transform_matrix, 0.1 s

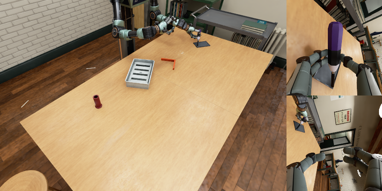R 584 -155 364, 35 94 4, 11 -8 99, 40, tips 0 -29 129, 12 28 131, -12 28 131. L 573 368 70, 64 56 -53, 68 -9 73, 24, tips 0 20 145, 12 -21 146, -12 -21 146. Base. Camera 1195 -1230 877, -45 52 -72, 76 65 -1
right matrix: -0.930 0.111 0.351 0.584 0.343 -0.082 0.936 -0.155 0.133 0.990 0.038 0.364; gripper: 0.040; thumb: 0.000 -0.029 0.129; index: 0.012 0.028 0.131; middle: -0.012 0.028 0.131
left matrix: -0.360 0.681 0.637 0.573 0.823 -0.089 0.561 0.368 0.438 0.727 -0.529 0.070; gripper: 0.024; thumb: 0.000 0.020 0.145; index: 0.012 -0.021 0.146; middle: -0.012 -0.021 0.146
base: 0.000 0.000 0.000

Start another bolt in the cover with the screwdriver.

right matrix: -0.930 0.110 0.350 0.584 0.343 -0.080 0.936 -0.155 0.131 0.991 0.037 0.364; gripper: 0.041; index: 0.012 0.028 0.130
left matrix: -0.372 0.757 0.537 0.574 0.821 -0.002 0.571 0.368 0.434 0.653 -0.621 0.072; gripper: 0.010; thumb: 0.000 -0.002 0.136; index: 0.012 -0.003 0.139; middle: -0.012 -0.003 0.139
